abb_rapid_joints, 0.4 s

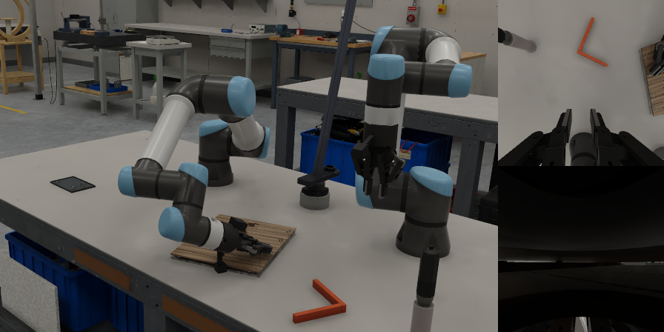R joints 29 57 58 59 45 26, 456 151 44, -86 33 -40, -36 -93 1, 6. L joints -25 -25 120 96 90 -25, 399 432 271, 1 1 -100, 0 -100 -1, 28. Camera 1555 1042 698, -72 -62 -29, -66 75 3
T_ROB_R: MoveAbsJ [29.2,57.5,58.3,59.4,44.7,25.8], vmax, fine, tool0;
T_ROB_R: g_MoveTo 5.9;
T_ROB_L: MoveAbsJ [-24.7,-24.8,120.4,95.7,90.1,-24.8], vmax, fine, tool0;
T_ROB_L: g_MoveTo 27.7;

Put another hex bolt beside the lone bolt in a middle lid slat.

T_ROB_R: g_MoveTo 20.9;
T_ROB_L: MoveAbsJ [-24.8,-24.9,120.4,95.7,90.1,-24.8], vmax, fine, tool0;
